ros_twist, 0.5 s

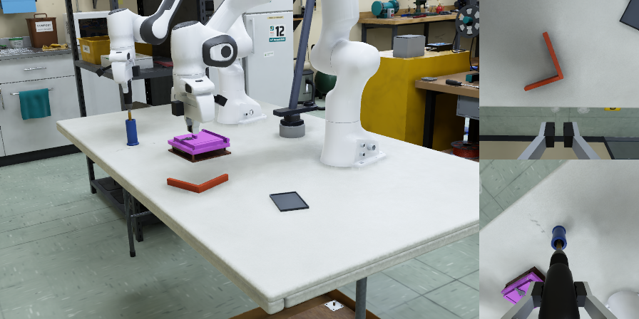R 554 -279 217, -1 1 -100, -54 -84 0, 34. L 580 331 191, 0 -1 -100, -1 100 -1, 10. Camera 1185 1633 555, -48 -82 -31, -86 51 -4

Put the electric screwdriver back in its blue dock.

right_twist: {linear: {x: -0.001, y: 0.000, z: -0.080}, angular: {x: 0.00, y: 0.01, z: 0.00}}
right_gripper: {position: 0.024}
left_twist: {linear: {x: 0.000, y: 0.000, z: 0.000}, angular: {x: 0.00, y: 0.00, z: 0.00}}
left_gripper: {position: 0.010}
